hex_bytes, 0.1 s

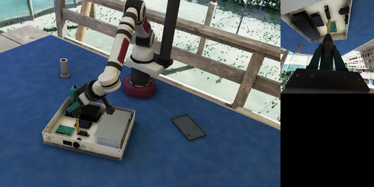R -189 618 740, -56 75 35, -52 0 -85, 34. Camera 768, 6 58 81, 100 -9 0

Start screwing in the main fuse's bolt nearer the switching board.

802801804800800800FFF
